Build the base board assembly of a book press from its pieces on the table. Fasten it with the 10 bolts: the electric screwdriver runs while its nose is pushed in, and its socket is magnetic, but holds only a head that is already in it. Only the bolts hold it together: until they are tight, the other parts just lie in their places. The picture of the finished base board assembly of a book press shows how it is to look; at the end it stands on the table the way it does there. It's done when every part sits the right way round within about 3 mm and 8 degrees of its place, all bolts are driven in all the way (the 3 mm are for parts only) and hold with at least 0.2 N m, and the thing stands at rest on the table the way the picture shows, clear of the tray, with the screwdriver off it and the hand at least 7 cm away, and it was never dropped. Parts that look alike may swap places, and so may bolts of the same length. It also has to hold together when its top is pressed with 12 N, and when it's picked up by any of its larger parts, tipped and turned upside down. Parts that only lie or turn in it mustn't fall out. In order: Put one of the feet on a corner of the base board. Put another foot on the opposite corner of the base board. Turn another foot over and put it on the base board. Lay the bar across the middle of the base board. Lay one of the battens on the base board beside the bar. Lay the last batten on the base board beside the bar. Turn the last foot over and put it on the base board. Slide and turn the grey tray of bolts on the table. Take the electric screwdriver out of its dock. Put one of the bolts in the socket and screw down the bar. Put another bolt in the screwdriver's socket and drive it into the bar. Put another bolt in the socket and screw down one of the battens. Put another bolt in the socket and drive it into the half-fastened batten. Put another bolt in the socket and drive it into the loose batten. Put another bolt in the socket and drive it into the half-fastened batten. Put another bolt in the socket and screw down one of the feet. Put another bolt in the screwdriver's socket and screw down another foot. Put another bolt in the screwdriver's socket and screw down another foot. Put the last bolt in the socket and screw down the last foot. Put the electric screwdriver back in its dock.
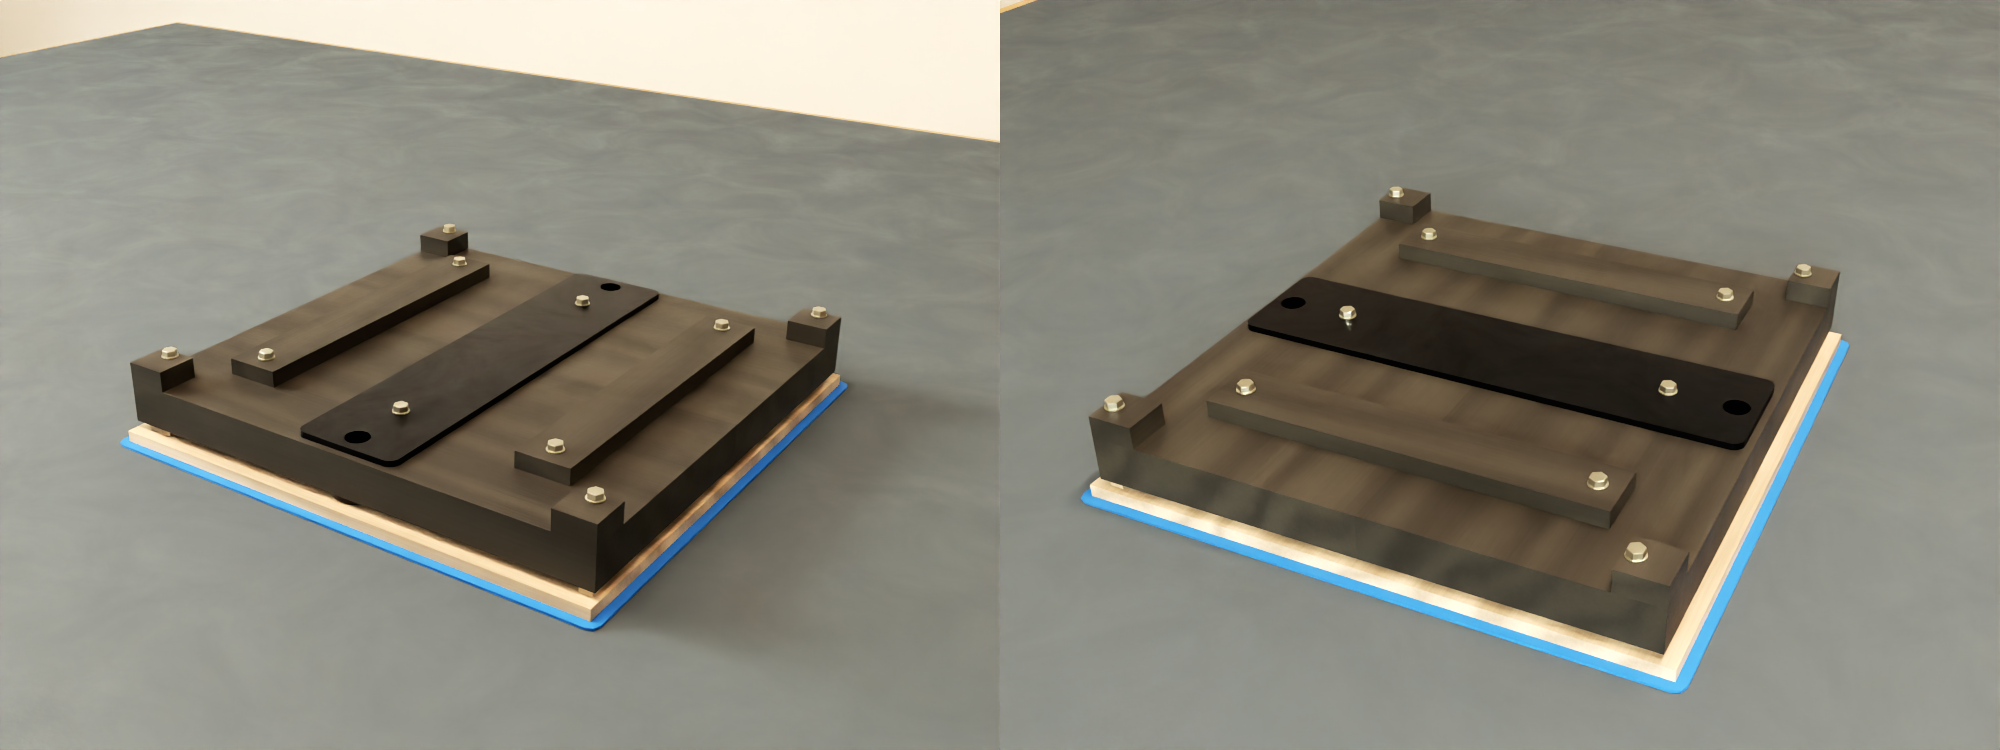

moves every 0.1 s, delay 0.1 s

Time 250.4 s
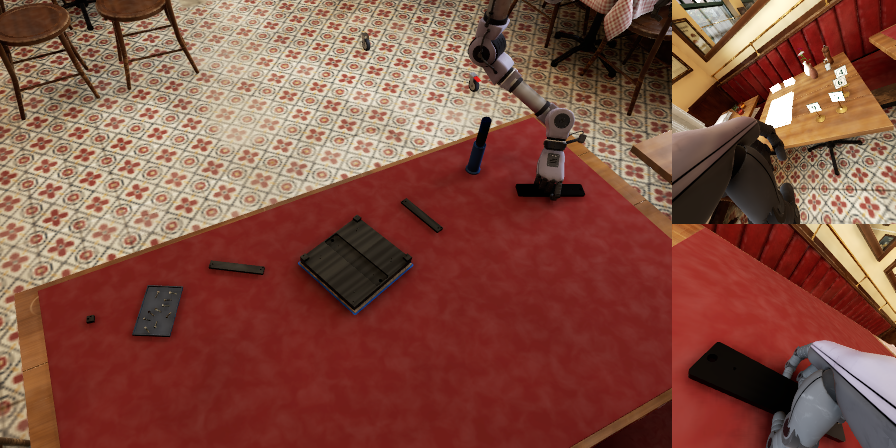C550 R665803534500600499482499402025t515520608i524575610m505544565r488542557l473539553e614726612 L775734663499600500418499557017t515476608i523431609m505456574r489460566l473462559e694725710

R499502501m500500498l500501499
hold
Rr500500499
R499501501
hold
Rl500500499
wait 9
R499499501
R499496501
R499491501
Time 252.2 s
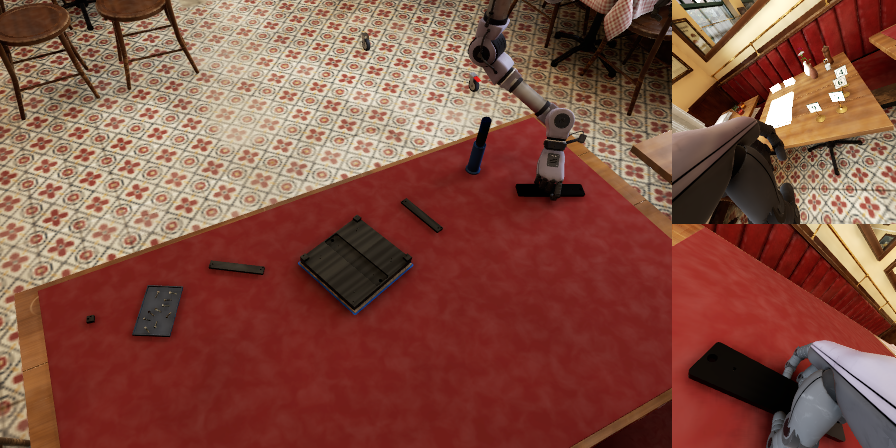C550 R665803534500600499482499402025t515520608i523575610m505544563r488543556l472540550e614726612 L775734663499600500418500557017t515476608i523431609m505456574r489460566l473462559e694725710

R501486500
R501480498t504522492
R501477498
R499475499
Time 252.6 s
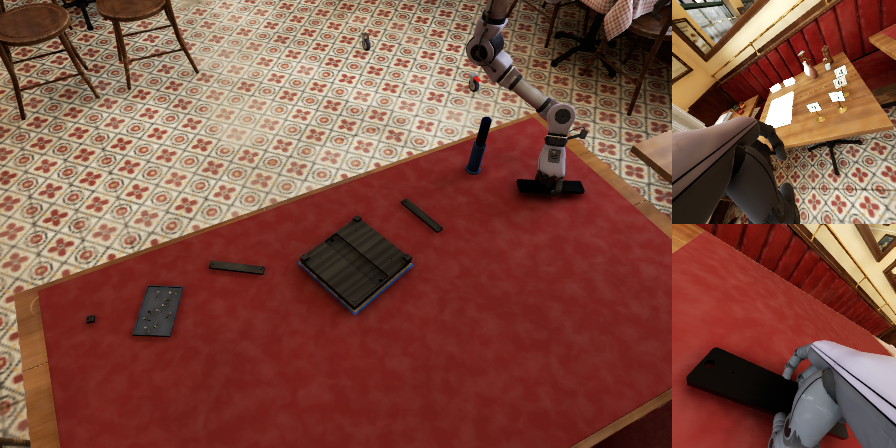C550 R664798535500600499482499402025t514520609i523575610m505544563r488543556l472540550e612726613 L775734663499600500418499557017t515476608i523431609m505456574r489460566l473462559e694725710

R499473499
R496473496500501500500
R491474492500502500500
R486478488500503500500t505522492
